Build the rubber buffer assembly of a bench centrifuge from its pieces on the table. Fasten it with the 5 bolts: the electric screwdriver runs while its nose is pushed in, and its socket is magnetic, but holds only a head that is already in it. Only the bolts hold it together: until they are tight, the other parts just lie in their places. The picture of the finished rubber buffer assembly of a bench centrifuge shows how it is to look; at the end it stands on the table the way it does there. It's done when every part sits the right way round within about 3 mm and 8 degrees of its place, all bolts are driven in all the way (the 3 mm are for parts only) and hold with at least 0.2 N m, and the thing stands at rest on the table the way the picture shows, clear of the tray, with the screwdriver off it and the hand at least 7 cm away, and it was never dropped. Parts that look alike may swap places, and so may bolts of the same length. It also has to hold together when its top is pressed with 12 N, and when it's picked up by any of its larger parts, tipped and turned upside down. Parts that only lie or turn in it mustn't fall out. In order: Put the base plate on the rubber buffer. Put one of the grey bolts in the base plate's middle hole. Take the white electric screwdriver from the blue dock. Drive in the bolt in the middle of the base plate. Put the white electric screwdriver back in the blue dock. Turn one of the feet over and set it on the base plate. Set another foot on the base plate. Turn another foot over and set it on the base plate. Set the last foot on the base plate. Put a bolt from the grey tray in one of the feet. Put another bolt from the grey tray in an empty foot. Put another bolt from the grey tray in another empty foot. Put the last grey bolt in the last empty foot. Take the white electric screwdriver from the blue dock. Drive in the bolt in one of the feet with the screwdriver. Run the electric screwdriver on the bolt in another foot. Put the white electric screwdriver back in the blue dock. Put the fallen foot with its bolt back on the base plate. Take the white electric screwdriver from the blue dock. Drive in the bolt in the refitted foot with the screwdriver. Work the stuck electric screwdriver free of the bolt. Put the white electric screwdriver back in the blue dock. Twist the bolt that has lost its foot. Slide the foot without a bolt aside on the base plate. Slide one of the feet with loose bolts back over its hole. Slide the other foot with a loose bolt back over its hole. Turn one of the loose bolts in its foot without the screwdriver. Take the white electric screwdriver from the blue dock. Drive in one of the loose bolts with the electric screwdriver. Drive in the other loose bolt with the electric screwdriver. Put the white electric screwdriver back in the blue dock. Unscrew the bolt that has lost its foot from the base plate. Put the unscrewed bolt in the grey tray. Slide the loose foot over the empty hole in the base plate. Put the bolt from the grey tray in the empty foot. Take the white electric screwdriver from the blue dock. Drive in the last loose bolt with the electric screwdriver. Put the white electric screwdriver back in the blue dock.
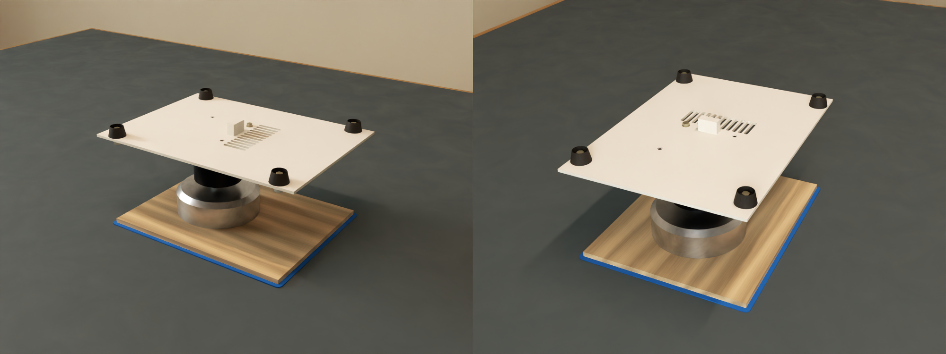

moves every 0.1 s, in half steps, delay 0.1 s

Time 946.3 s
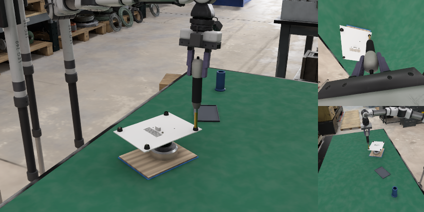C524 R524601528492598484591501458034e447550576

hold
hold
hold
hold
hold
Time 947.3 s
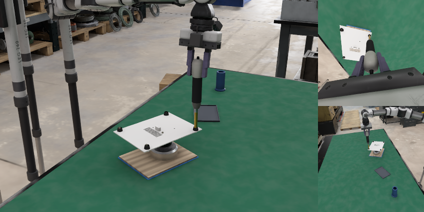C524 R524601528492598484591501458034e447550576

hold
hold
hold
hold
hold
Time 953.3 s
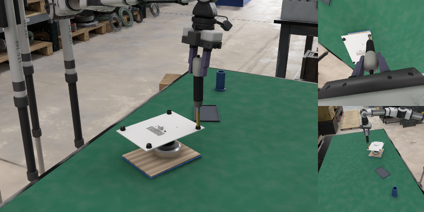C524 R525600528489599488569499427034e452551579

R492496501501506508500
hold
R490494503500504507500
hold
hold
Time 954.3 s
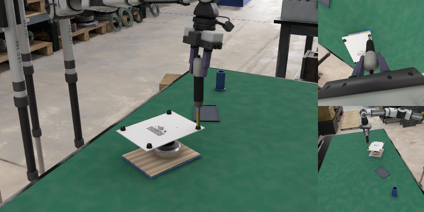C524 R525600528488599489566499425034e453552579

hold
hold
hold
hold
hold
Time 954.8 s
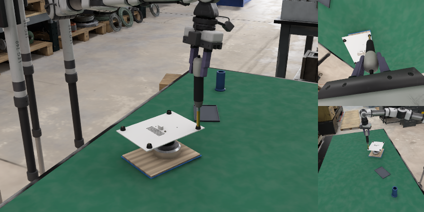C524 R525600528488599489566499425034e453552579

hold
hold
hold
hold
hold
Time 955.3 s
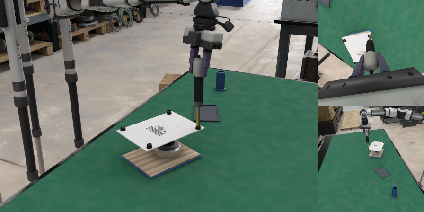C524 R525600528488599489566499425034e453552579

hold
hold
hold
hold
hold
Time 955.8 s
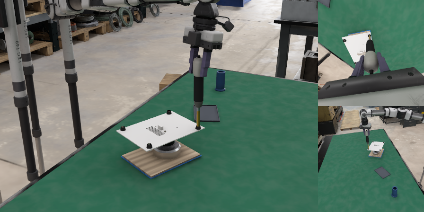C524 R525600528488599489566499425034e453552579

hold
hold
hold
hold
hold
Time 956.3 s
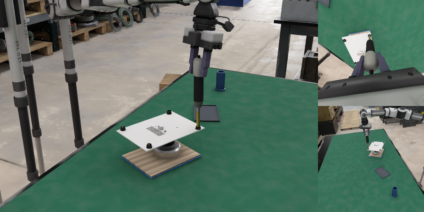C524 R525600528488599489566499425034e453552579

hold
hold
hold
hold
hold
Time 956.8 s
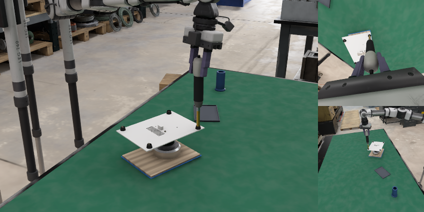C524 R525600528488599489566500425034e453552579

hold
hold
hold
hold
hold
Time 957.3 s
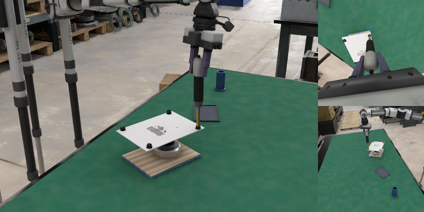C524 R525600528488599489566500425034e453552579

hold
hold
hold
hold
hold
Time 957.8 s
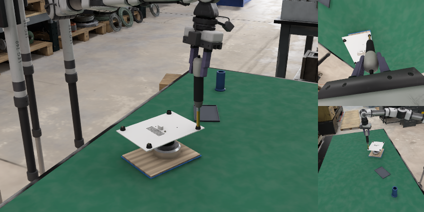C524 R525600528488599489566500425034e453552579

hold
hold
hold
hold
hold
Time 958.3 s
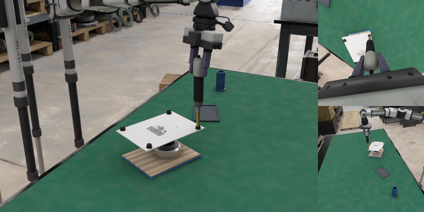C524 R525600528488599489566500425034e453552579

hold
hold
hold
hold
hold
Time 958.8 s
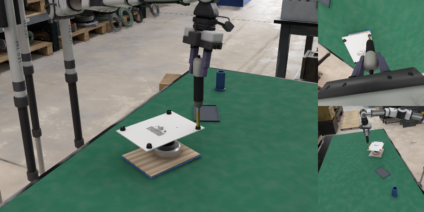C524 R525600528488599489566500425034e453552579

hold
hold
hold
hold
hold
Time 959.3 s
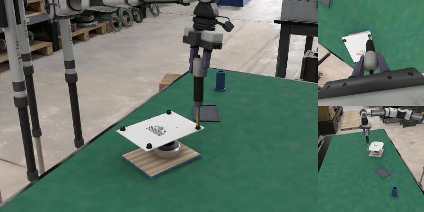C524 R525600528488599489566500425034e453552579

hold
hold
hold
hold
hold
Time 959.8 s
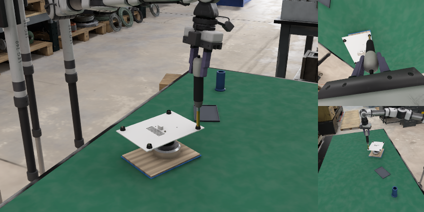C524 R525600528488599489566500425034e453552579

hold
hold
hold
hold
hold
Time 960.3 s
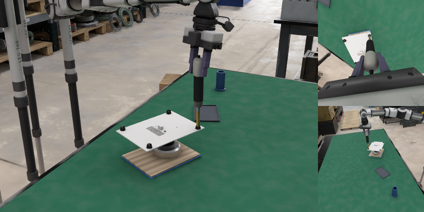C524 R525600528488599489566500425034e453552579

hold
hold
hold
hold
hold
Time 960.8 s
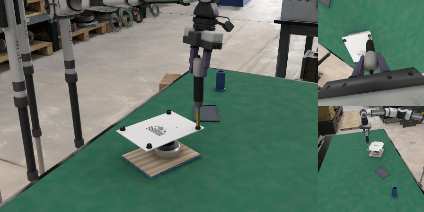C524 R525600528488599489566500425034e453552580

hold
hold
hold
hold
hold
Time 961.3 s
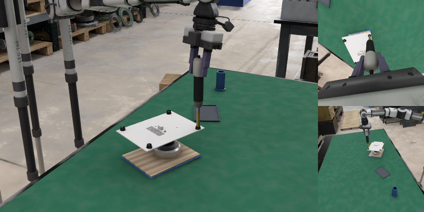C524 R525600528488599489566500425034e453552579

hold
hold
hold
hold
hold
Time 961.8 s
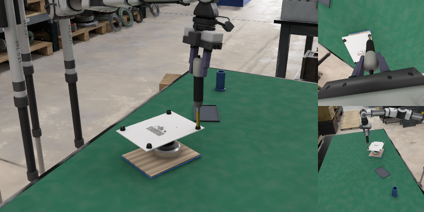C524 R525600528488599489566500425034e453552579

hold
hold
hold
hold
hold
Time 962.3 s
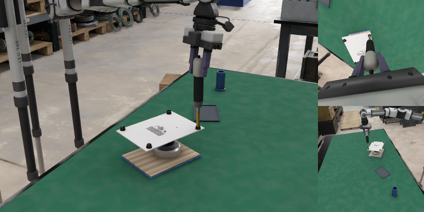C524 R525600528488599489566500425034e453552579

hold
hold
hold
hold
hold
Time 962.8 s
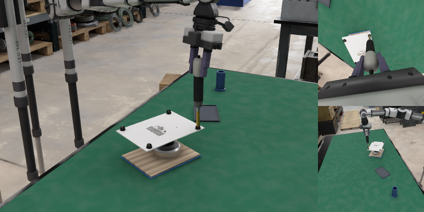C524 R525600528488599489566500425034e453552579

hold
hold
hold
hold
hold
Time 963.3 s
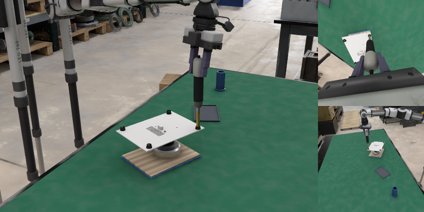C524 R525600528488599489566500425034e453552579

hold
hold
hold
hold
R492496501
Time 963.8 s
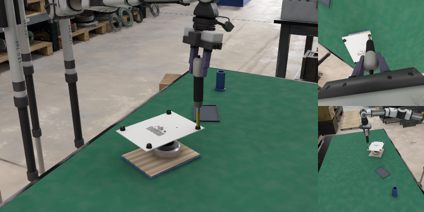C524 R525600528488599489566500425034e453552579

R494496501
R496498502
R499500504
R501500506
R501500506
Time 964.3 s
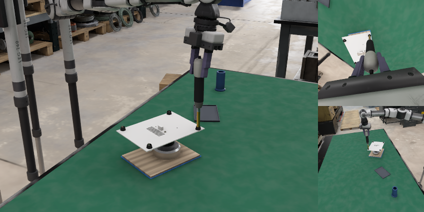C524 R526601529487598489566500425034e455553581

R499498504
hold
hold
hold
R498498503
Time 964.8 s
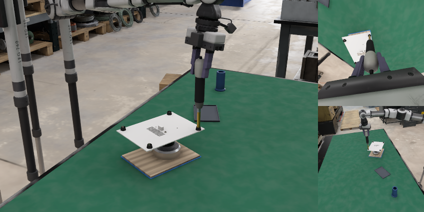C524 R526601529486598488566500425034e456553582

hold
hold
hold
hold
hold
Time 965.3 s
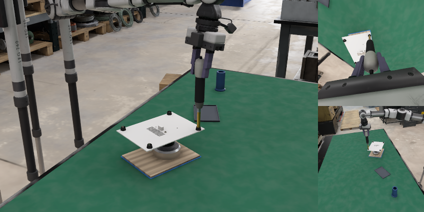C524 R526601529486598488566500425034e457553582

hold
hold
hold
hold
hold
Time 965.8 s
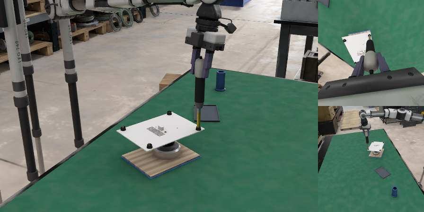C524 R526601529486598488566501425034e457553582

hold
hold
hold
hold
hold
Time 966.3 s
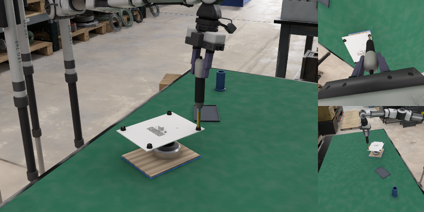C524 R526601529486598488566500425034e457553582

hold
hold
hold
hold
hold
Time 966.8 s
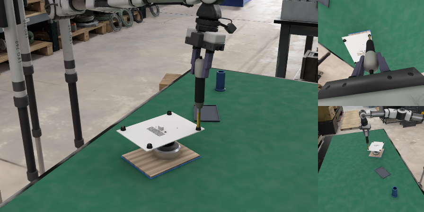C524 R526601529486598488566500425034e457553582

hold
hold
hold
hold
hold
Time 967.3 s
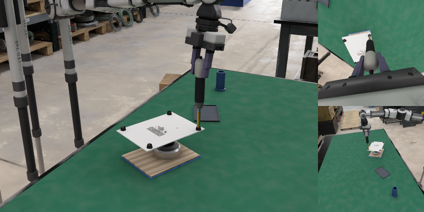C524 R526601529486598488566501425034e457553582

hold
hold
hold
hold
hold
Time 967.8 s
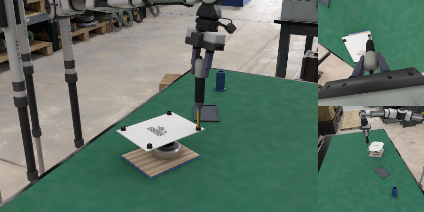C524 R526601529486598488566500425034e457553582

hold
hold
hold
hold
hold
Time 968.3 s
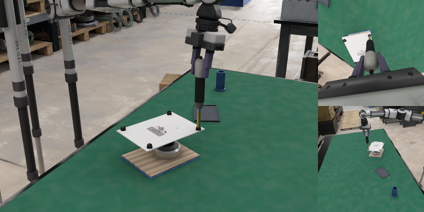C524 R526601529486598488566500425034e457553582

hold
hold
hold
hold
hold
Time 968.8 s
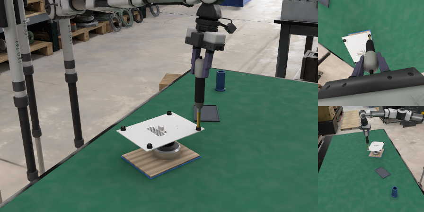C524 R526601529486598488566500425034e457553582

hold
hold
hold
hold
hold
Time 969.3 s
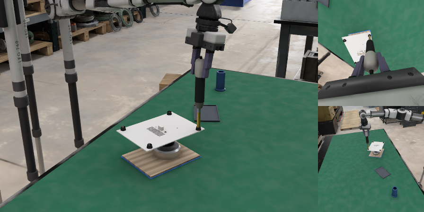C524 R526601529486598488566500425034e457553582

hold
hold
hold
hold
hold
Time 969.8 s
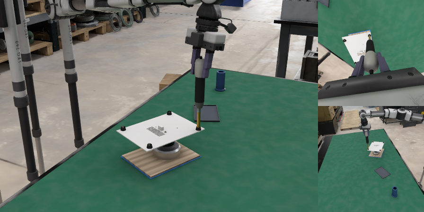C524 R526601529486598488566500425034e457553582

hold
R498500503502502501514
R498500503502502501512
hold
hold
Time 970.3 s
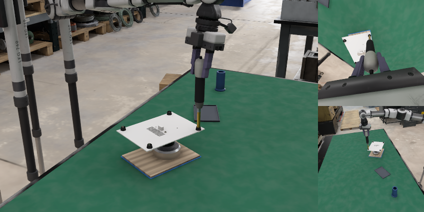C524 R526601529486598488565500424034e456553582

hold
hold
hold
hold
hold
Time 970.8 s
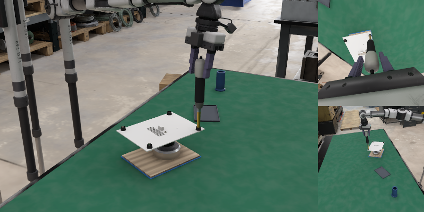C524 R526601529485598489565501424046e457553582

hold
hold
hold
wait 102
Re501508498
Re500516497
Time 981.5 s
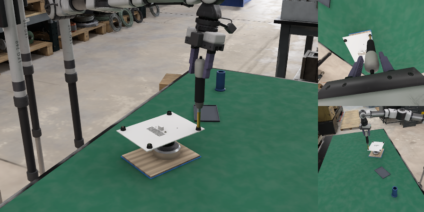C524 R526601529485598489565501424046e457554582

Re501520496
Re502520497
Re504520498
Re504520498
Re504520501
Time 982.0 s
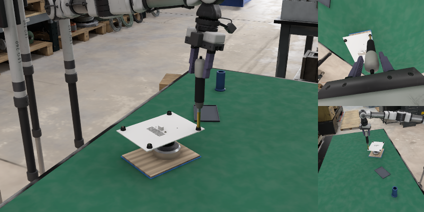C524 R526601529486598489565501424046e457559582

hold
hold
hold
hold
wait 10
Re497488498
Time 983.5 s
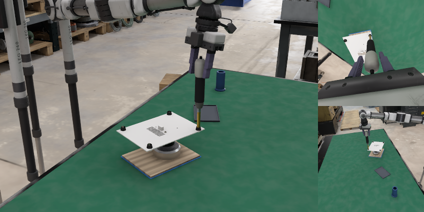C524 R526601529485598489565501424046e458560582

Re496480499
Re497476500
Re498480503
Re499476504
Re499478504
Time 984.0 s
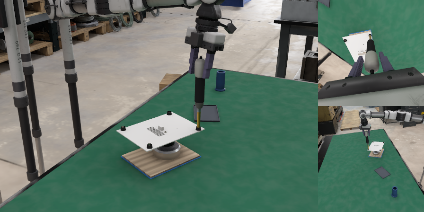C524 R526601529485598489565501424046e457555582

Re501478506
Re502478507
Re504480508
Re504480508
Re506482509
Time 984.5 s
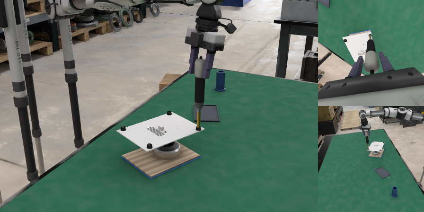C524 R526601529485598489565501424046e458550584

hold
hold
hold
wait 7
R500498500500500500507
R500494500
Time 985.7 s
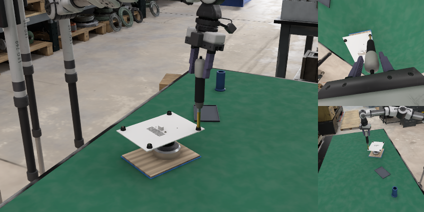C524 R526601529485598489565501424046e458548585

R500488500498500499520
R500476500
R498460499
R500440500
R501426498
